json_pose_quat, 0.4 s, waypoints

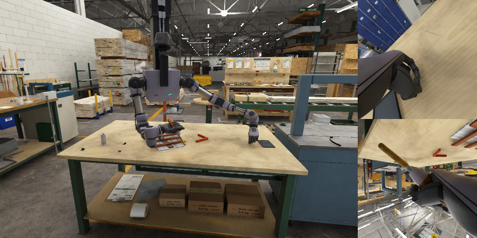R 482 27 1020, 27 80 53, -55 58 -60, 0, tips 35 63 103, 21 37 68, 5 36 68, -11 32 64, -25 30 61. L 403 639 768, 0 0 -100, -80 59 0, 0, tips 16 -41 107, 21 -52 109, 5 -44 67, -12 -42 60, -27 -39 54. Base. Camera 1646 -396 1384, -92 31 -26, 32 95 0
{"right": {"position": [0.482, 0.027, 1.020], "rotation": [0.852, -0.410, 0.255, 0.202], "gripper": 0.000, "thumb": [0.035, 0.063, 0.103], "index": [0.021, 0.037, 0.068], "middle": [0.005, 0.036, 0.068], "ring": [-0.011, 0.032, 0.064], "little": [-0.025, 0.030, 0.061]}, "left": {"position": [0.403, 0.639, 0.768], "rotation": [0.002, -0.450, 0.893, 0.002], "gripper": 0.000, "thumb": [0.016, -0.041, 0.107], "index": [0.021, -0.052, 0.109], "middle": [0.005, -0.044, 0.067], "ring": [-0.012, -0.042, 0.060], "little": [-0.027, -0.039, 0.054]}, "base": [0.000, 0.000, 0.000]}

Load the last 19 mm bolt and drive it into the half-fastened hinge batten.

{"right": {"position": [0.483, 0.028, 1.021], "rotation": [0.850, -0.412, 0.259, 0.203], "thumb": [0.034, 0.065, 0.102], "index": [0.020, 0.045, 0.057], "middle": [0.007, 0.046, 0.057], "ring": [-0.011, 0.042, 0.053], "little": [-0.025, 0.039, 0.047]}, "left": {"position": [0.403, 0.639, 0.767], "gripper": 0.001, "thumb": [0.017, -0.043, 0.107], "index": [0.021, -0.050, 0.107], "little": [-0.027, -0.038, 0.053]}}
